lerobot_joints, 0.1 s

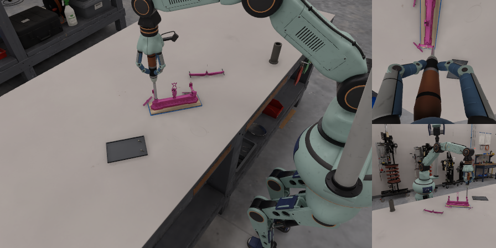R joints -17 41 58 -2 70 -102, 602 180 225, 2 1 -100, -48 88 0, 22, tips 0 -25 145, 14 8 144, -15 7 144. Torso joints 253. Base. Camera -13 787 836, 42 -55 -73, -80 -60 -1
{"j1.pos": -16.5, "j2.pos": 41.5, "j3.pos": 58.0, "j4.pos": -2.4, "j5.pos": 70.4, "j6.pos": -101.7, "grip.pos": 16, "thumb_x.pos": 0.0, "thumb_y.pos": -24.9, "thumb_z.pos": 145.4, "index_x.pos": 14.1, "index_y.pos": 7.6, "index_z.pos": 143.9, "middle_x.pos": -15.2, "middle_y.pos": 7.3, "middle_z.pos": 143.8, "t1.pos": 253.1, "forward.pos": 0.0, "left.pos": 0.0, "turn_left.pos": 0.0}

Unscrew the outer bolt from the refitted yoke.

{"j1.pos": -16.3, "j2.pos": 41.2, "j3.pos": 58.4, "j4.pos": -2.0, "j5.pos": 70.5, "j6.pos": -122.5, "grip.pos": 6, "thumb_x.pos": -2.0, "thumb_y.pos": 4.6, "thumb_z.pos": 128.9, "index_x.pos": -5.0, "index_y.pos": -6.2, "index_z.pos": 129.9, "middle_x.pos": 12.8, "middle_y.pos": -18.8, "middle_z.pos": 116.8, "t1.pos": 253.1, "forward.pos": 0.0, "left.pos": 0.0, "turn_left.pos": 0.0}
